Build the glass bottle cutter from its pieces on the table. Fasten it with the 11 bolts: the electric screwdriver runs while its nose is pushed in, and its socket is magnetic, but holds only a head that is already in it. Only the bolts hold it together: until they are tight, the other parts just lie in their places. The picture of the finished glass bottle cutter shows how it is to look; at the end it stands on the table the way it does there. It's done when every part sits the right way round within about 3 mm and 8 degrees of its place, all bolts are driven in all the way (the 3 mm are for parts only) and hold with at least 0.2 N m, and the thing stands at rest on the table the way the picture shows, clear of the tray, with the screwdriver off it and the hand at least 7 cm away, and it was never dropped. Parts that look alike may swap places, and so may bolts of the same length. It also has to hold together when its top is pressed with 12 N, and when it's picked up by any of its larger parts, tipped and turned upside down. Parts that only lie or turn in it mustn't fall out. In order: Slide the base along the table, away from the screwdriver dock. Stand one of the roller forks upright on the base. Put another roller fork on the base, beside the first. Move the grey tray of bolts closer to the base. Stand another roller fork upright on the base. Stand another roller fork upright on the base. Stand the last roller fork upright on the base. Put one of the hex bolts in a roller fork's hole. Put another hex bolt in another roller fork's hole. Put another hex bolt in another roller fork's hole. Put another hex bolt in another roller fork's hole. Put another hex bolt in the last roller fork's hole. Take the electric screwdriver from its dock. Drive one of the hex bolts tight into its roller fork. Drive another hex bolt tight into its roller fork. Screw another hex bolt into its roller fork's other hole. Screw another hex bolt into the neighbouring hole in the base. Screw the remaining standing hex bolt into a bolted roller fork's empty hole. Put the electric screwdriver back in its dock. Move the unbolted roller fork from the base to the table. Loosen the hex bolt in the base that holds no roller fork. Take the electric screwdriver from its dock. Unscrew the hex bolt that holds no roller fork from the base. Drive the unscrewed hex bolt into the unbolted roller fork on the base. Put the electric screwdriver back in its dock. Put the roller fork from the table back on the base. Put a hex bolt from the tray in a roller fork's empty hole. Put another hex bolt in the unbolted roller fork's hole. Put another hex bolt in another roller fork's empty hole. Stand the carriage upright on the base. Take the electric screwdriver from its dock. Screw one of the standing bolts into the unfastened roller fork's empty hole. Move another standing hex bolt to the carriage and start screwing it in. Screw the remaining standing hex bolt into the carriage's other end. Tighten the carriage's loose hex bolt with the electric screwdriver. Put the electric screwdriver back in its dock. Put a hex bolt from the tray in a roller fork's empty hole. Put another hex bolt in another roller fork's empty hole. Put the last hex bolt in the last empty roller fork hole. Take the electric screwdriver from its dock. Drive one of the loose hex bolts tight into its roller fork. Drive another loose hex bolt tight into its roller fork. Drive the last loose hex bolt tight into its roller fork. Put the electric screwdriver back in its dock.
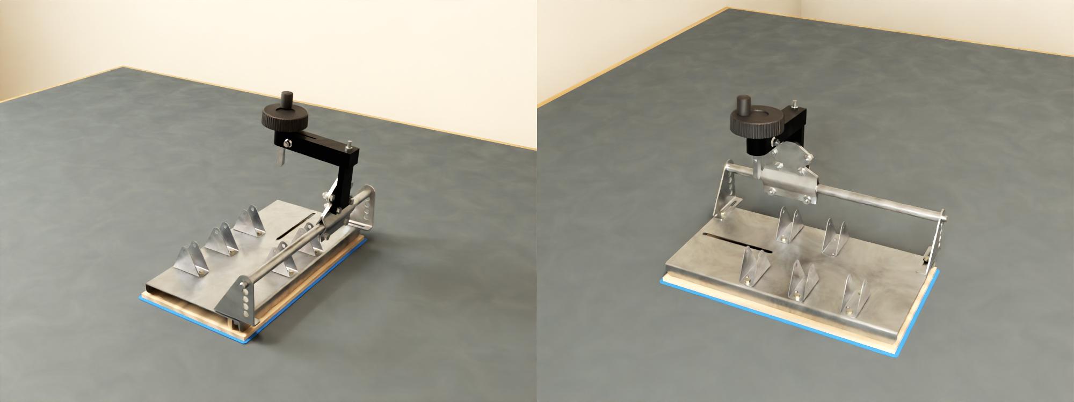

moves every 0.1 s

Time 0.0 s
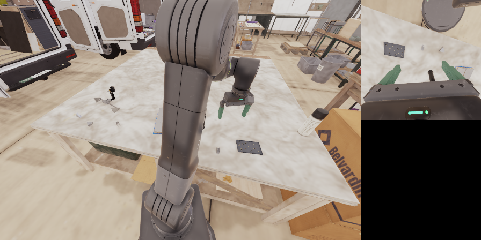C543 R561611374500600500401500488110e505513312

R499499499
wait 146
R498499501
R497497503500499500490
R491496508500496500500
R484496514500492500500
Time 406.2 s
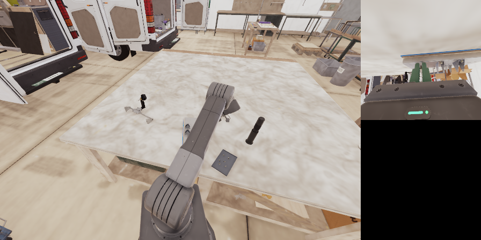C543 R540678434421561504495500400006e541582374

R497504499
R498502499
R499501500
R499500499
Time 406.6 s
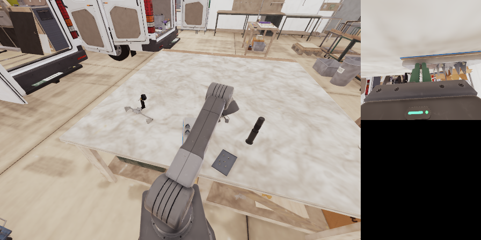C543 R540680434421561504495500400006e541583375

R499500497
R499499497
hold
R500499499
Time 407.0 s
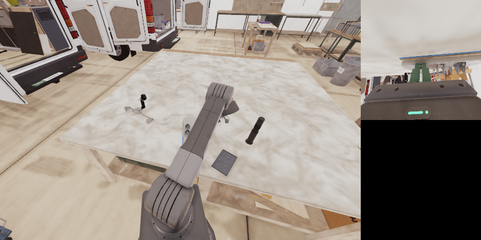C543 R539680434421561504495500400006e541583375

R500499500
R500500500
R500500500
R499500499
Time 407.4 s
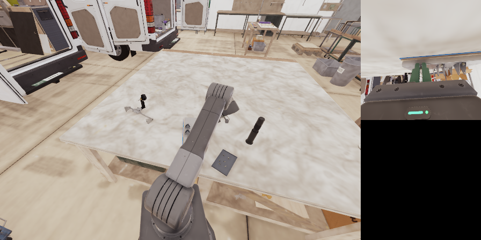C543 R540680434421561504495500400006e541583375

R499500498
hold
R499499499
hold
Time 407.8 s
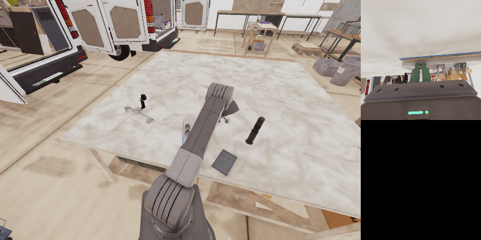C543 R540680434421561504495500400006e541583375

hold
hold
hold
hold
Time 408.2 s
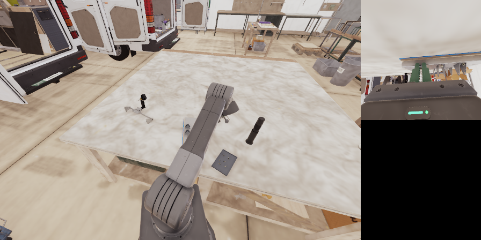C543 R539680434421561504495500400006e541583375

hold
hold
hold
hold
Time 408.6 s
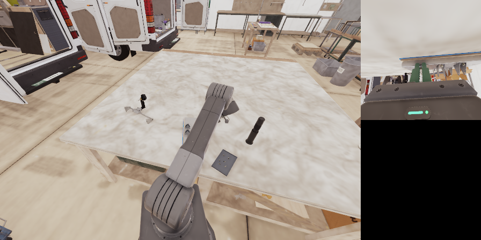C543 R539680434421561504495500400006e541583375

hold
hold
R499499499
hold
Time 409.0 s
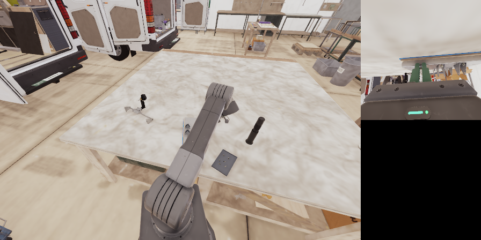C543 R539680434421561504495500400006e541583375

R499499499500500500504
hold
hold
R500498499
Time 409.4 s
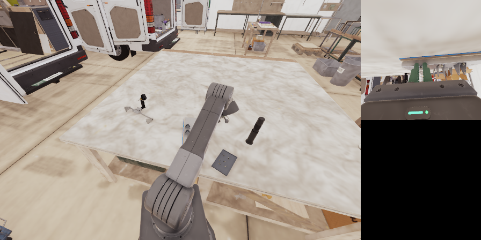C543 R539680434421561504495500400010e541583375

R501496499
R504492499
R506490498
R506490499
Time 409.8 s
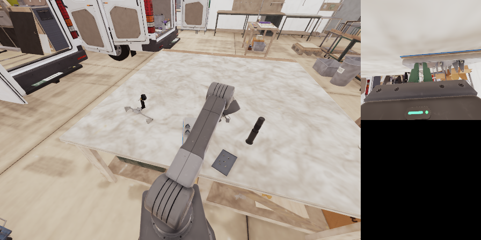C543 R541678434421561504495500400010e541582374

R505492500
hold
hold
hold
hold
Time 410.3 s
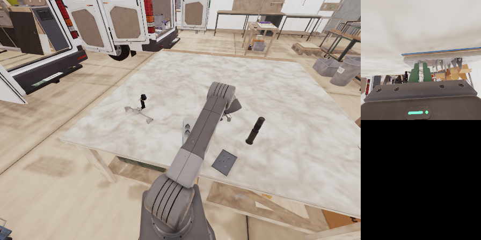C543 R542676434421561504495500400010e542582374

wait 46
R499498499
R500495498500501499500
R503491497500502498540
R510482493500506495540
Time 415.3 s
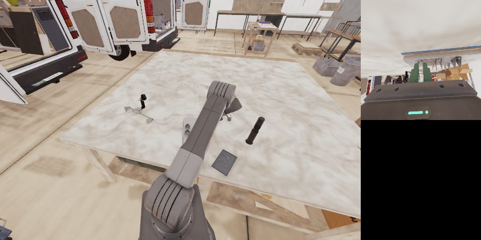C543 R543674433422562505493500400010e542579373

R517473490499511492540
R524464487498516489538
R528461486497519487500
R530458484496521486500
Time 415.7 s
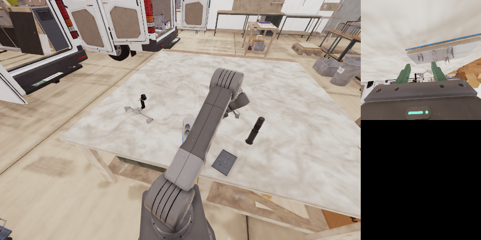C543 R553661429435573519472500404054e540560362

R531458484494521486500
R533460483493521487500
R536465481493521487500
R539469477492521487500
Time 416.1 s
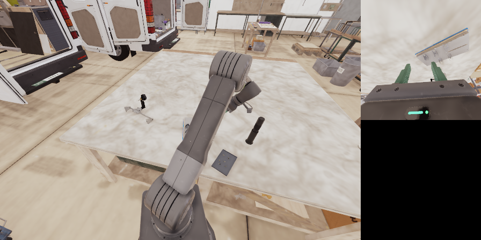C543 R567644422458586529443500418054e535543349

R541471474490521488500
R542472474489521490500
R542473475489520490500
R542476474488520491500
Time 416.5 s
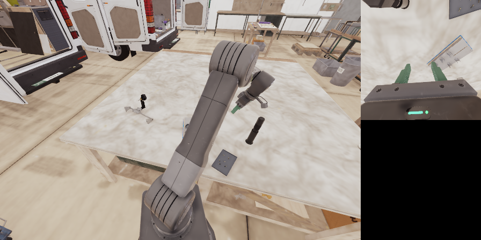C543 R585632411481595525421500439054e533536341

R542481473487521492500
R545488472486521493500
R546493472487520494500
R541498474488518495500
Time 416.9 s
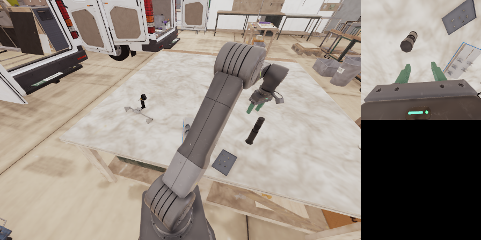C543 R602627401495599512407499463054e538537340

R532501477490514496500
R519503486494508498500
R509503492497504499500
hold
